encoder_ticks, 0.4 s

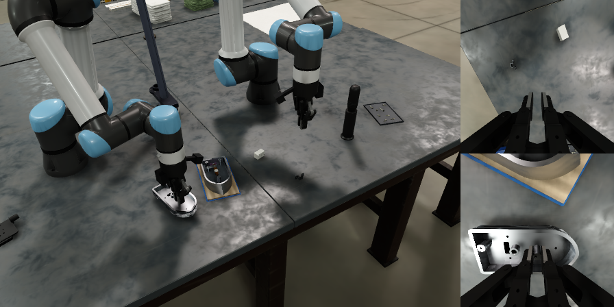R joints 17 15 123 138 90 -84, 473 -157 45, 0 -1 -100, 98 18 0, 12. L joints 1 -1 118 117 90 76, 501 277 171, 0 0 -100, -97 26 0, 14. Camera 1306 -400 865, -70 36 -62, 49 87 -5
2238,2215,3448,3619,3073,1097,12,2062,2040,3385,3375,3073,2916,14

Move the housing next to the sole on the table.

2240,2227,3445,3624,3078,1099,0,2062,2040,3385,3375,3073,2916,14
